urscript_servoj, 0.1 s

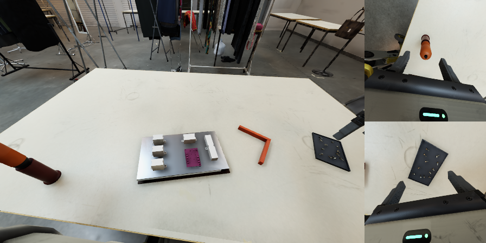R joints 108 72 -116 68 -81 84 -19, 440 -549 107, 0 0 -100, 23 -97 0, 110. L joints 76 114 -52 120 -72 109 -63, 220 470 242, 0 1 -100, 96 27 0, 75. Torso joints 323. Base. Head 6 46. Camera 120 9 437, 69 8 -72, 11 -99 0
servoj([1.8833, 1.2556, -2.0196, 1.1793, -1.4222, 1.4708, -0.3314]) # right
rq_move(1) # right
servoj([1.3320, 1.9850, -0.9146, 2.0925, -1.2603, 1.8981, -1.1065]) # left
rq_move(80) # left
set_torso([0.323])
set_base([0.000, 0.000, 0.0000])
set_head([0.1110, 0.8049])

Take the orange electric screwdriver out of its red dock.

servoj([1.8612, 1.2551, -2.0141, 1.1789, -1.4218, 1.4535, -0.3319]) # right
rq_move(0) # right
servoj([1.2611, 2.0453, -0.9968, 2.1417, -1.2930, 1.7392, -1.1352]) # left
set_torso([0.330])
